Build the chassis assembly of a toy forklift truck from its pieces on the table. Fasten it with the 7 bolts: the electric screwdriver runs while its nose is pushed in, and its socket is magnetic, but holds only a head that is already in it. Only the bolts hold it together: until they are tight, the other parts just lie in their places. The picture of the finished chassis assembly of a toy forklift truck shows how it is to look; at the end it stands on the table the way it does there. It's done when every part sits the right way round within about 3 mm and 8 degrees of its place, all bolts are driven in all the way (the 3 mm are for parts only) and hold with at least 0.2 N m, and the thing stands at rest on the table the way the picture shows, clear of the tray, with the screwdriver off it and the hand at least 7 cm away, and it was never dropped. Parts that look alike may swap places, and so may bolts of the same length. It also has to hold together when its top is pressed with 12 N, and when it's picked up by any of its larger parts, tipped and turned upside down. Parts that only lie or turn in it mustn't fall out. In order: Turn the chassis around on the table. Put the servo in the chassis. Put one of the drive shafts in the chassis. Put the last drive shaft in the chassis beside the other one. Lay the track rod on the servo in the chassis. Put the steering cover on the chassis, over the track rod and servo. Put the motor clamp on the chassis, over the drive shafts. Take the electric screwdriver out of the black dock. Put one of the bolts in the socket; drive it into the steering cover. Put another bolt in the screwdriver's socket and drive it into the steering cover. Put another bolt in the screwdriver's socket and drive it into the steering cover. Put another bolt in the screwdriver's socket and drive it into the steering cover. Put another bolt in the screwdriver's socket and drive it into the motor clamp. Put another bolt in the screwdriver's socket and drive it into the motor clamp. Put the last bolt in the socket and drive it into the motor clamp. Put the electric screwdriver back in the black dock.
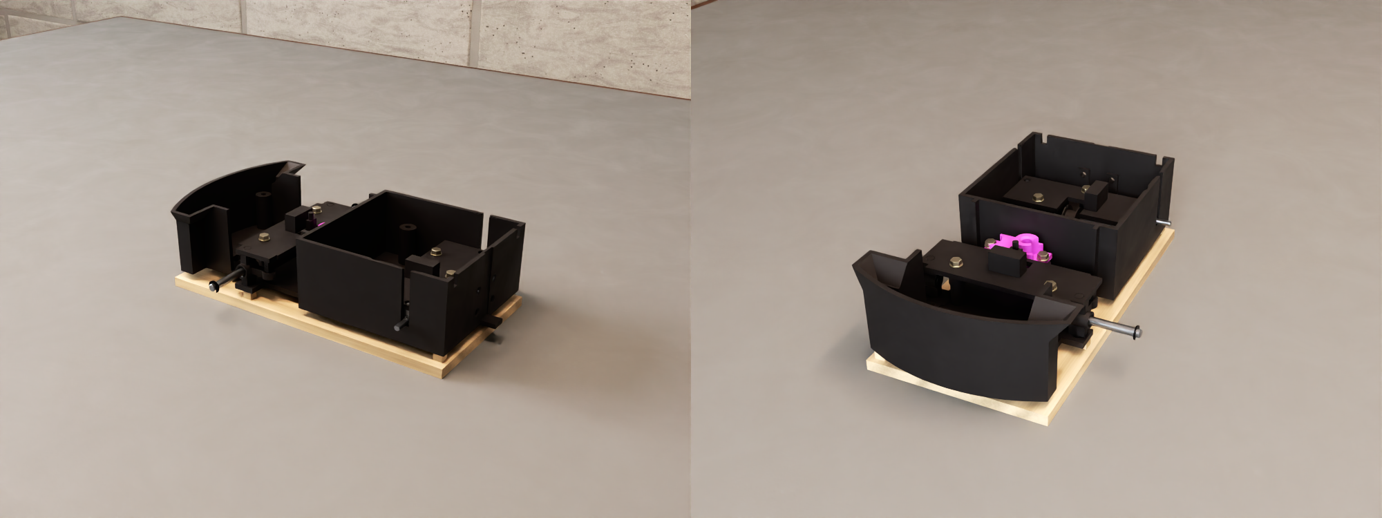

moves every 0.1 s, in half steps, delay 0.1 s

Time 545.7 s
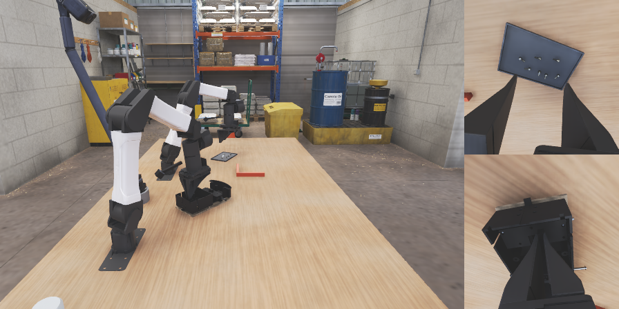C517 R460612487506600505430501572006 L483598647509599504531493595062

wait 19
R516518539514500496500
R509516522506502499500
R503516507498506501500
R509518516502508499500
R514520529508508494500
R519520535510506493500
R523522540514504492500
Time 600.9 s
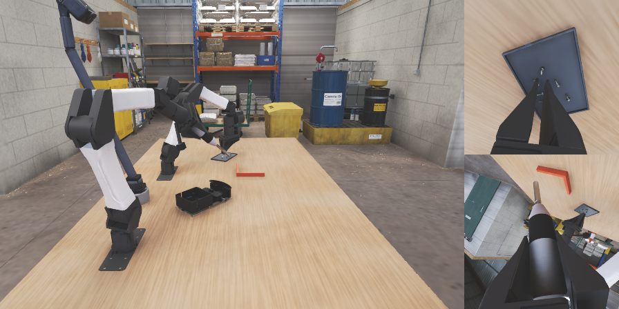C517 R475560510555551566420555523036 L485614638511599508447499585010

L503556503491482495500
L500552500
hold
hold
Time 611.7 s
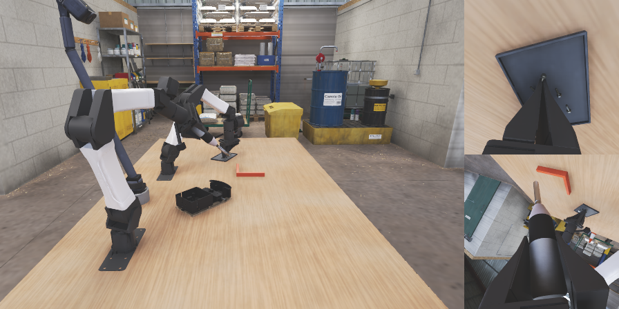C517 R475561510555551566420555523036 L486620639511599508441500581001

hold
L502494499502500499505
hold
hold
L500494500
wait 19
L503484497498498496500
L504468490496496495500
L513452475492494491500
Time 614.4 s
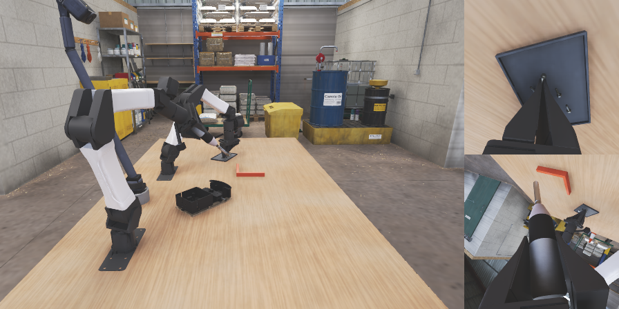C517 R475561510555551566420555523036 L486620639511599508441500581002

L528438458487492486500
L550428438483492481500
L571422416479494476500
L584424395474496474500
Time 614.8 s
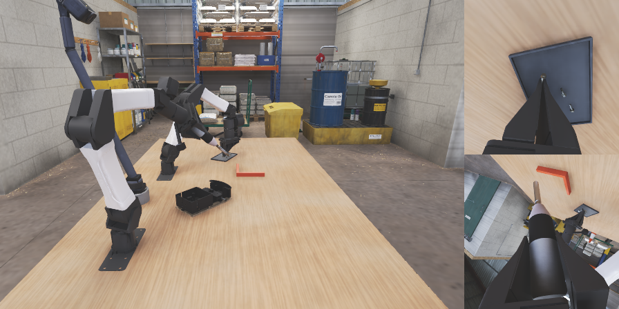C517 R475561510555551566420555523036 L489615633514599502439507579002

L586428379469496474500
L580432371465494478500
L573432365461492480500
L568430363460492482500
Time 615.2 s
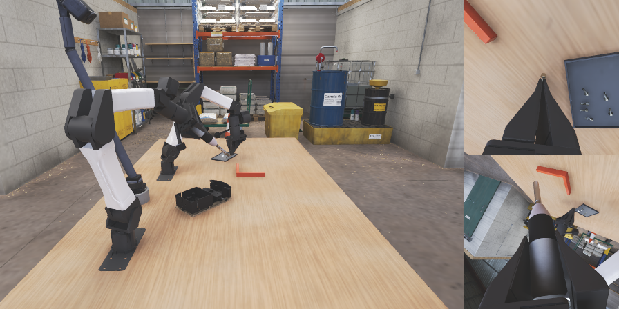C517 R475561510555551566420555523036 L500610617522597489441522578002

L562428359459492485500
L556424355458494488500
L550420353457494490500
L543418351456494493500
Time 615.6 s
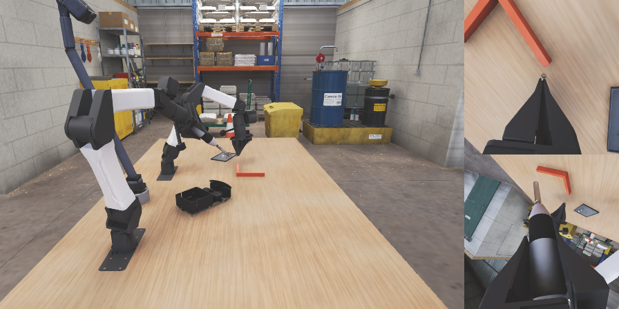C517 R475561510555551566420555523036 L507605600525593475442535573002

L536418350455496495500
L527420349454496498500
L521420350453496502500
L512422349452498505500
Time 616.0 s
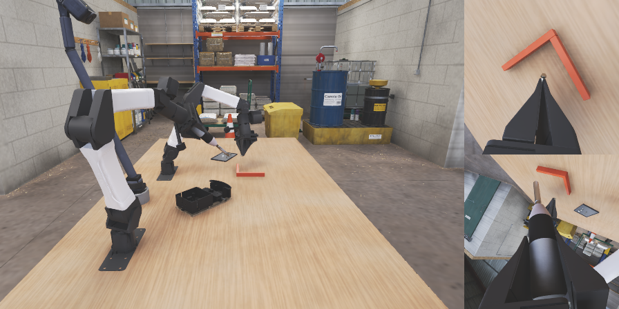C517 R475561510555551566420555523036 L512599580524587458442548566002

L505422348452498510500
L496430347452498514500
L489442351452500520500
L481452354452500525500
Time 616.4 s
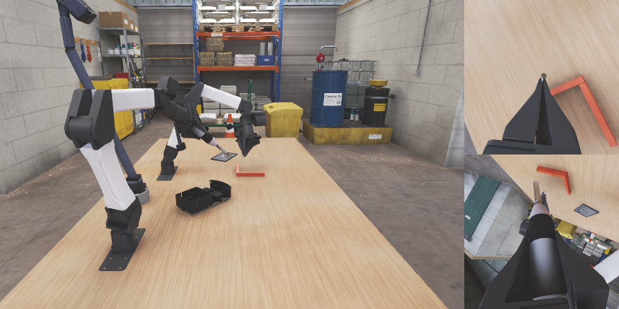C517 R475561510555551566420555523036 L512593556518578440440557556002

L477464358454502530500
L471470365457504531500
L461470373463506531500
L457464392469508524500
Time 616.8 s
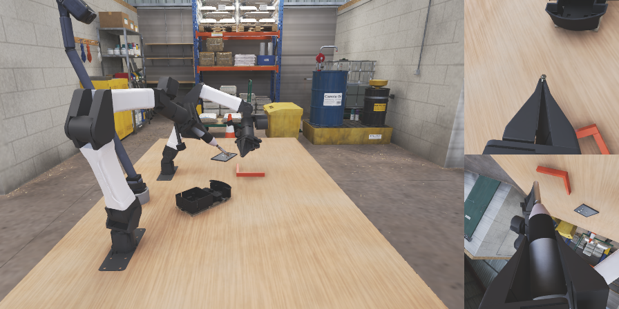C517 R475561510555551566420555523036 L507588536506567426435559548002

L456456417477506516500
L461452445482504508500
L471450467
L479450481
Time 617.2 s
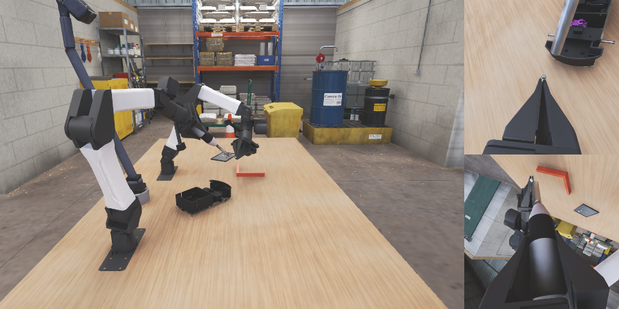C517 R475561510555551566420555523036 L502585527498562422432556547002

hold
L489468489493500494500
hold
hold
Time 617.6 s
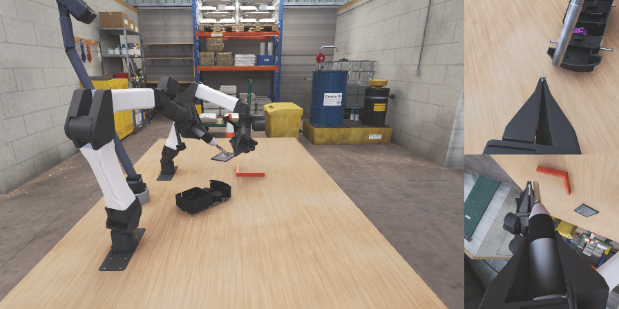C517 R475561510555551566420555523036 L501582526499561421432557545002

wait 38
L492484491493500494500
hold
L486488487
L481490486491502495500
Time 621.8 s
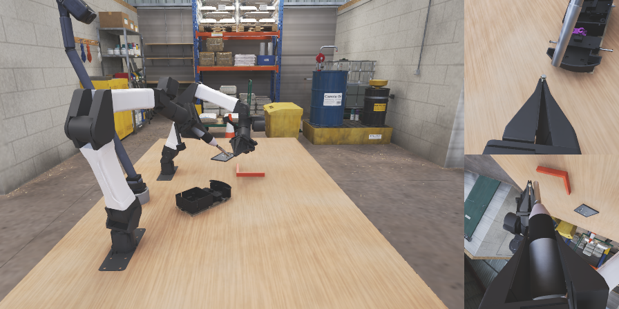C517 R475561510555551566420555523036 L501582526499561421432557545002

L476490484
L474488485492504497500
L479484485
L484480487
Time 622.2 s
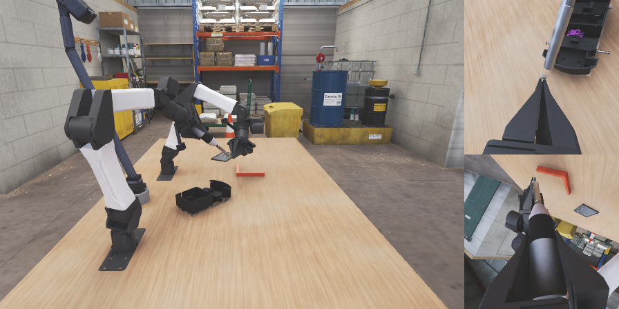C517 R475561510555551566420555523036 L498584525498561421431557545002

hold
hold
hold
hold
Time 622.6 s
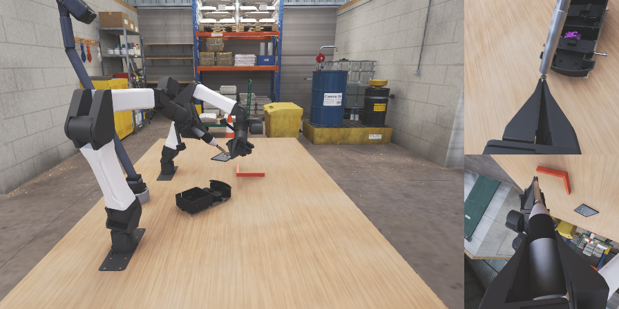C517 R475561510555551566420555523036 L497584524497560420431557546002

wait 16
R515424511524502481500 L495484493
R514428512523502482500 L499492498498502494500
R514430512521500482500 L502496499499504494500
R516430513
R516430513521500482500 L500496500499504492500
R515428511
hold
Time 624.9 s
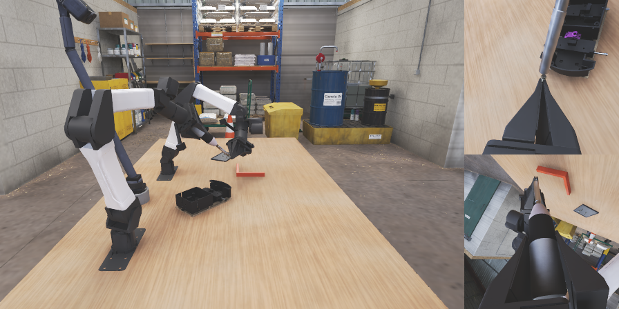C517 R475561510555551566420556523036 L497585524497560420432557546002

R512430512524502485500 L502494499498502496500
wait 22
R514430512 L501490497497502497500
L500486496493502499500
L498482496489502500500
R514430512 L498480494
R513434510 L495478493487504501500
R515440509521504487500 L492476492487504501500
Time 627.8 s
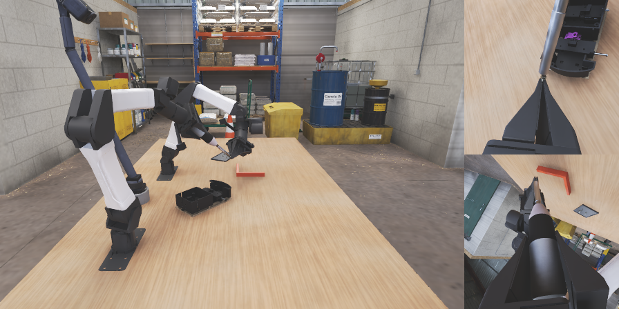C517 R475561509555551566420556523036 L497584524497559419432558545002

R517444508 L488474492486504502500
R516450506517504489500 L487470490486504504500
R519446509521504487500 L485472491
R522434517526504485500 L485472491
R524426520530504483500 L485474491
R525420522532504482500 L485476491
R526418521534508483500 L483476492489504505500
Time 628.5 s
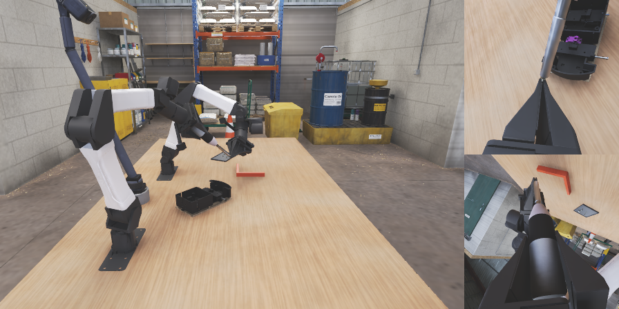C517 R475560510555551566421556523036 L497583524496557418432559544002

R528418521538514486500
R530418520544520492500
R530416520551528498500
R529416518557534502500
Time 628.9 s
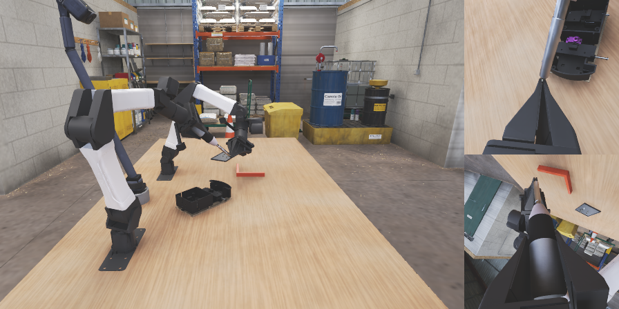C517 R476560510556550566420553528036 L496583524496557418432559544002

R529414518561538505500
R530418515562540508500
R530424513563542510500
R529426512564544512500
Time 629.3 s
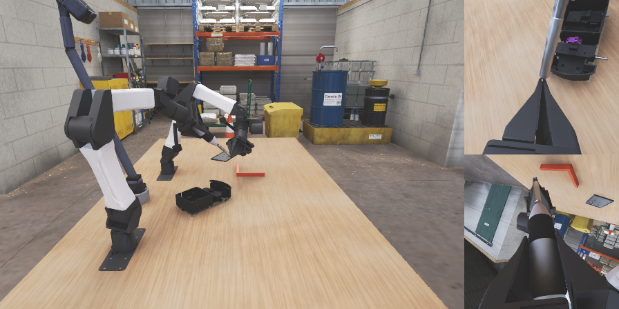C517 R476560510560548564420544542036 L496583524496557418432559544002

R528428510564544512500
R528428510564544512500
R528428510564544512500
R526436504560544514500
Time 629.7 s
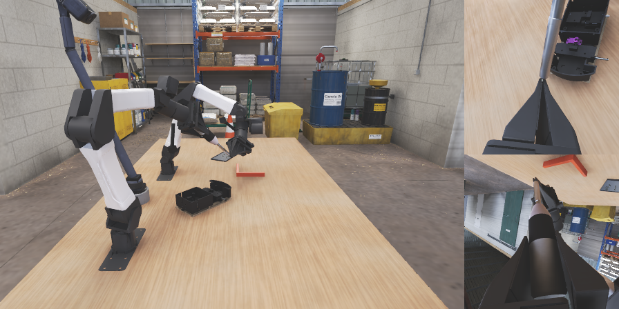C517 R476559510565545561425528560036 L496582524496557418432559544002

R523448497555546516500 L486480493
R519454494553546517500
R519456494553546517500
R519456494553546517500
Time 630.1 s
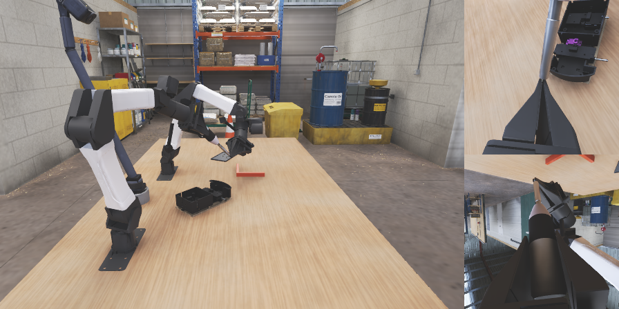C517 R477559509570543557434511574036 L496582523496556417432559544002

R519456494553546517500
R519456494553546517500
R521456493553546517500
R521456493553544517500
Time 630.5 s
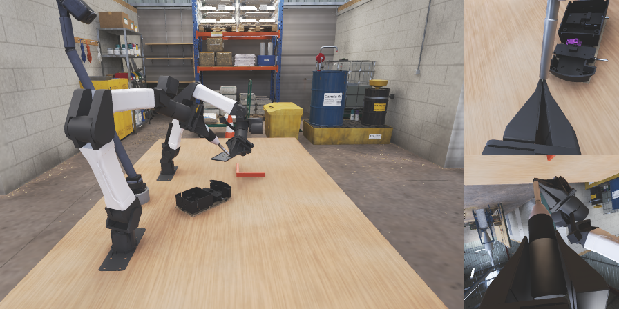C517 R477559509574543551446493584036 L496582523496556417432559544001

R519456494552544515500
R519454494549540512500
R518456497545536509500
R518456497537530506500
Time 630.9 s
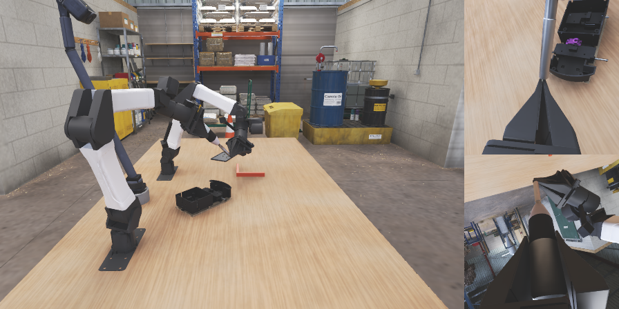C517 R478559509578543546462474589036 L496582524496556418432559544001

hold
hold
R516454497522514495500
hold
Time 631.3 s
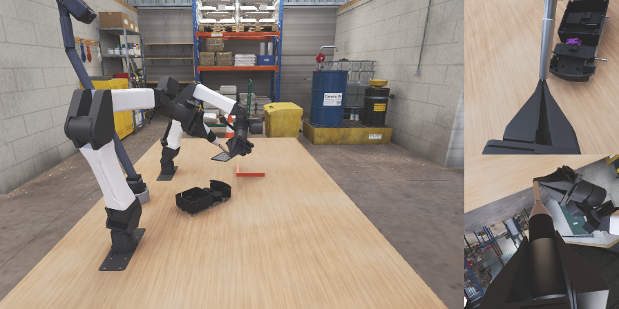C517 R478559508579543544468468589036 L496582524496556418432559544001

hold
hold
hold
hold
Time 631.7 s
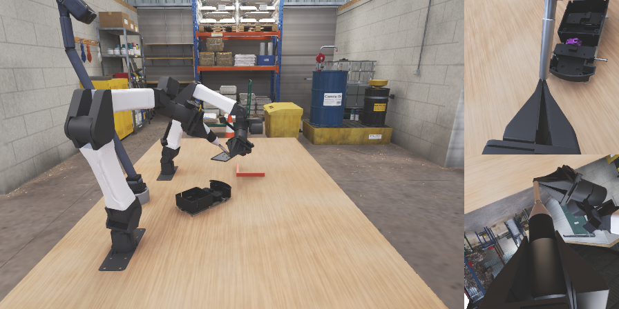C517 R478559508579543544468468589036 L496582524496556418432559544001

hold
hold
hold
hold
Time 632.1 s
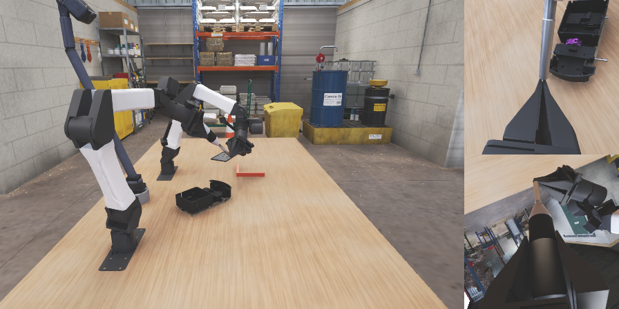C517 R478559508579543544469467589036 L496582524496556418432559544001

hold
hold
hold
hold
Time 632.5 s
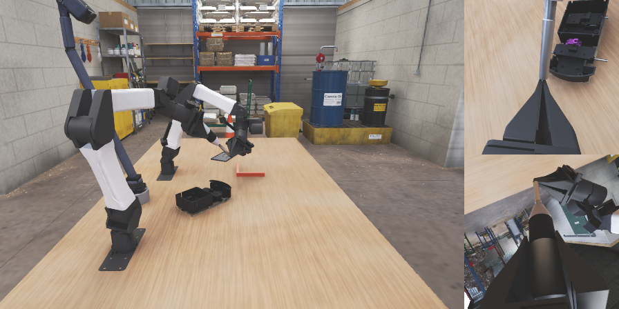C517 R478559508579544544469467589036 L496582524496556417432559544001

hold
hold
hold
hold
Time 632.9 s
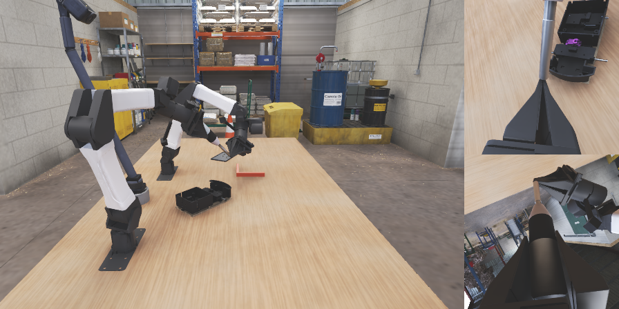C517 R478559508579544544469467589036 L496582524496556417432559544001

R517452499 L489482494
R517444504519506490500 L495488498496502500500
R517434508522504486500 L500494500499500498514
R515432511 L501496502499500498511
hold
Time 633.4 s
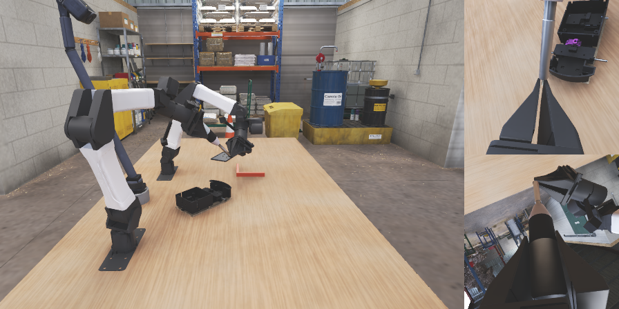C517 R478559508579544544469467589036 L496582524496556417432559544013

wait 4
L498496510500504500500
L496494521499504503500
L505490533499502503500
L520488542496498502500
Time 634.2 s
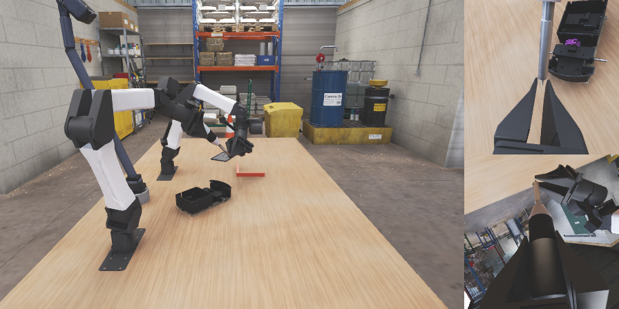C517 R478559508579544544469467589036 L496582524495557418432559544012

L524490536
L516496523
hold
hold
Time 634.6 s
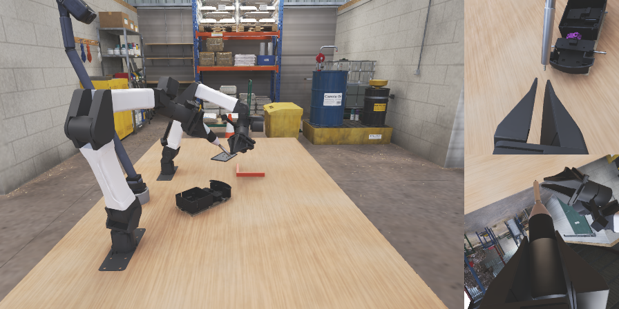C517 R478559508579544544469467589036 L499581530498557418432560543012

hold
hold
hold
hold
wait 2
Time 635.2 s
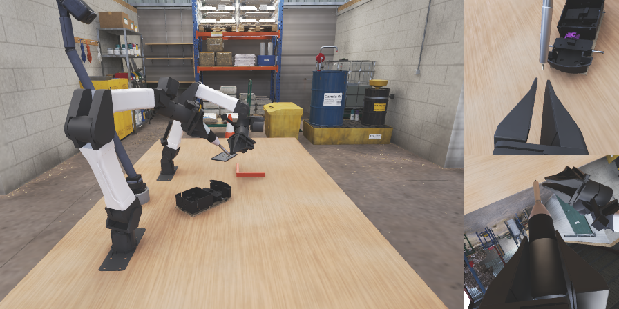C517 R478559508579544544469467589036 L498581530497557418432559544012

hold
hold
hold
hold
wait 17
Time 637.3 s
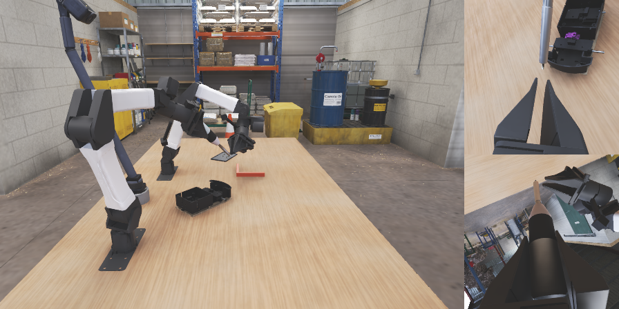C517 R478559508579543544469467589036 L498581530497557418432559544012

hold
hold
hold
hold
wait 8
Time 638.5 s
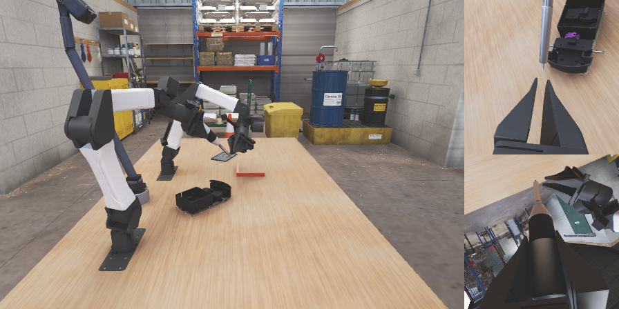C517 R478559508579543544469467589036 L498581530497557418432559544012

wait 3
R515434509522502486500
R502434506519496488500
R489436500511488491500
R490446496502484495500
R496460491490480498500
